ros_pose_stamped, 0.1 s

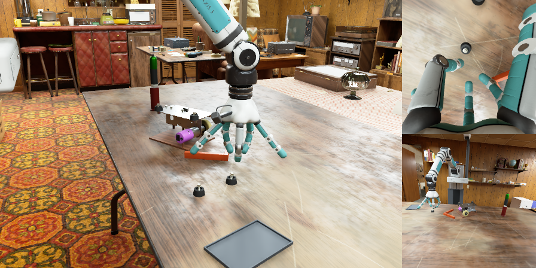R 661 -119 74, -1 0 -100, 46 89 0, 44, tips 0 -29 147, 113 -37 129, 18 24 147, -18 24 147, -112 -36 130. Base. Camera 230 -858 437, 38 86 -35, 92 -40 0
pose: {position: {x: 0.6611, y: -0.1191, z: 0.0737}, orientation: {x: -0.238, y: -0.971, z: 0.001, w: 0.003}}
gripper: {position: 0.0437}
thumb: {thumb_x: 0.0000, thumb_y: -0.0295, thumb_z: 0.1471}
index: {index_x: 0.1128, index_y: -0.0366, index_z: 0.1290}
middle: {middle_x: 0.0179, middle_y: 0.0243, middle_z: 0.1469}
ring: {ring_x: -0.0177, ring_y: 0.0240, ring_z: 0.1465}
little: {little_x: -0.1119, little_y: -0.0365, little_z: 0.1300}
base: {forward: 0.0000, left: 0.0000, turn_left: 0.000}

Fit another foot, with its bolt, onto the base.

pose: {position: {x: 0.6647, y: -0.1295, z: 0.0613}, orientation: {x: -0.261, y: -0.965, z: 0.000, w: 0.004}}
gripper: {position: 0.0436}
index: {index_x: 0.1133, index_y: -0.0369, index_z: 0.1283}
middle: {middle_x: 0.0174, middle_y: 0.0239, middle_z: 0.1468}
ring: {ring_x: -0.0172, ring_y: 0.0237, ring_z: 0.1465}
little: {little_x: -0.1134, little_y: -0.0364, little_z: 0.1285}
